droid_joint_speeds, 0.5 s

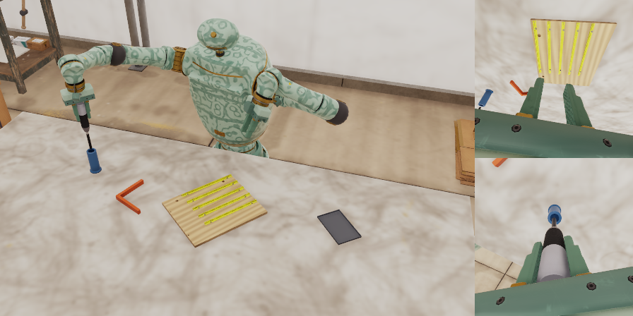R joints 129 26 -99 46 -123 131 -89, 666 -281 268, 0 1 -100, 89 -46 0, 31. L joints 115 82 -59 131 148 -115 58, 418 303 273, 35 -23 -91, 58 82 1, 30. Torso joints 178. Base. Camera 1610 1035 1240, -66 -43 -61, -54 84 0

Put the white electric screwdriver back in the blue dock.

[-0.16, 0.11, 0.09, 0.22, 0.01, -0.19, 0.23, 0.81, 0.00, 0.00, 0.00, 0.00, 0.00, 0.00, 0.00, 0.73, 0.000, 0.000, 0.000, 0.000]
